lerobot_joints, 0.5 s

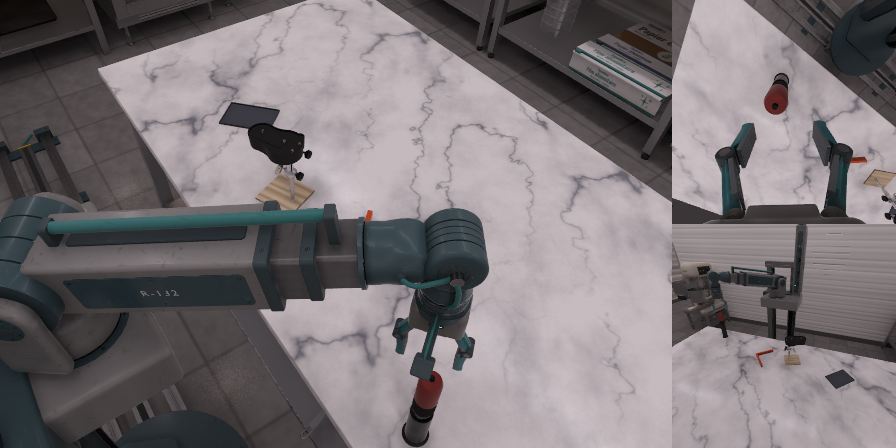R joints 38 98 29 29 -2 -97 -75, 452 -323 265, -1 -3 -100, -60 80 -2, 70. Torso joints 691. Base. Camera 136 -548 972, 37 54 -76, 82 -57 0
{"j1.pos": 38.0, "j2.pos": 97.9, "j3.pos": 28.9, "j4.pos": 28.9, "j5.pos": -1.9, "j6.pos": -97.3, "j7.pos": -75.1, "grip.pos": 73, "t1.pos": 691.4, "forward.pos": 0.0, "left.pos": 0.0, "turn_left.pos": 0.0}

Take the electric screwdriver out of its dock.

{"j1.pos": 40.9, "j2.pos": 96.7, "j3.pos": 33.0, "j4.pos": 33.0, "j5.pos": -0.2, "j6.pos": -96.6, "j7.pos": -74.7, "grip.pos": 73, "t1.pos": 691.4, "forward.pos": 0.0, "left.pos": 0.1, "turn_left.pos": 0.0}
